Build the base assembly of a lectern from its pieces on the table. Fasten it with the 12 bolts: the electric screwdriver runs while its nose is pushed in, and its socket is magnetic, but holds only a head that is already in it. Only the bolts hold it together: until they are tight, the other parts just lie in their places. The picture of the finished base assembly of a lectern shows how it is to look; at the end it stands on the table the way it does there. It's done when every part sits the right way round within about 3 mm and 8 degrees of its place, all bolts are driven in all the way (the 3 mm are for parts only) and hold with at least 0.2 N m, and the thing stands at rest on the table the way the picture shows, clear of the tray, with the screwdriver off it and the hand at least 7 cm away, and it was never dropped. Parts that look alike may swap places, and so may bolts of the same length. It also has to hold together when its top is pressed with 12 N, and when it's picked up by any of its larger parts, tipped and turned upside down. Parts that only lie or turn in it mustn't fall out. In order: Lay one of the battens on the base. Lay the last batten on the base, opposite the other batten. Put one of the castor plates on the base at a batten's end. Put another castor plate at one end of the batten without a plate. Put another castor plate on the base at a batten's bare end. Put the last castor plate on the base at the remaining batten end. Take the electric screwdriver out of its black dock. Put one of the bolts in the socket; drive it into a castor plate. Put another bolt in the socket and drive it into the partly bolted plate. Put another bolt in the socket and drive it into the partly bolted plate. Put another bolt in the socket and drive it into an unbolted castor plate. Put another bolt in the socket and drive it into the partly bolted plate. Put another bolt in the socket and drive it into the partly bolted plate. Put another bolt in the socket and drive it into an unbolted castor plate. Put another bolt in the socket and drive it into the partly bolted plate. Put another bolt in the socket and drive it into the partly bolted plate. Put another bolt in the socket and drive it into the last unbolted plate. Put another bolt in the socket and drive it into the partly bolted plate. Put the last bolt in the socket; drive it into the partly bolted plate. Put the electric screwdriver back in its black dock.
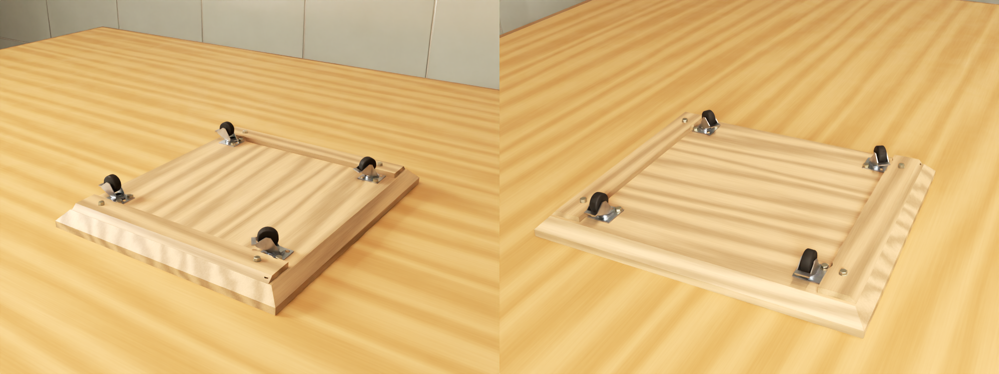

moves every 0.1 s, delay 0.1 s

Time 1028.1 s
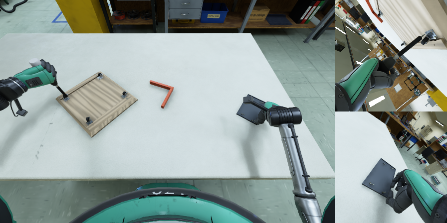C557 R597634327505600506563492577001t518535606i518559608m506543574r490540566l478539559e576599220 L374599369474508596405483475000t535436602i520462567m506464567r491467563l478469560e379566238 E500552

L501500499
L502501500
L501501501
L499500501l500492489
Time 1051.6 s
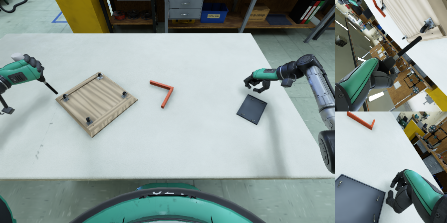C557 R600631365500600500430500571001t518535606i518559608m506543574r490540566l478539559e595573272 L365593369473509596404489474000t535436602i520462567m506464567r491467563l478469560e378563239 E500552

hold
hold
hold
hold
hold
hold
hold
hold
hold
hold
hold
Ll500489488
hold
hold
hold
hold
hold
hold
hold
hold
Ll499490488
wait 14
Lm499491494
hold
hold
hold
hold
hold
hold
hold
hold
hold
hold
R501499499500503500500 Lm500491494
R501500498501509500500
R502501496501516500500
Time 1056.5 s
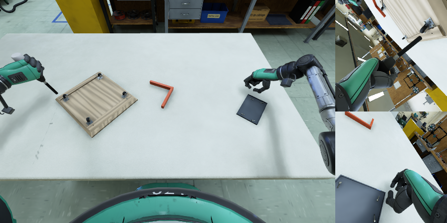C557 R600631365500600500434500576001t518535606i518559608m506543574r490540566l478539559e596575269 L365593369473509596404489474000t535436602i520462567m505464567r491467563l478469560e378563239 E500552

R503501494501521500500
R503501494502523500500
R503501494502524500500
R503501494501524500500
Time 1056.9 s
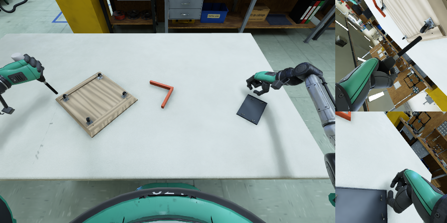C557 R601631363501600502463498593001t518535606i518559608m506543574r490540566l478539559e599580258 L365593369473509596404489474000t535436602i520462567m505464567r491467563l478469560e378563239 E500552

R502502495501524500500 Li501492489
R502502495502524500500
R502502494502524500500
R503501493501524500500 Ll500489488
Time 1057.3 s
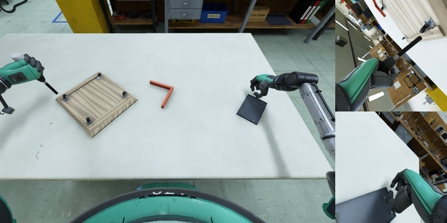C557 R602632361502600504498496600001t518535606i518559608m506543574r490540566l478539559e598585250 L365593369473509596404489474000t535436602i520462567m505464567r491467563l478469560e378563239 E500552

R503502494501524500500
R502503494501524500500
R502503494501524500500 Lm500492494
R502502494501524500500
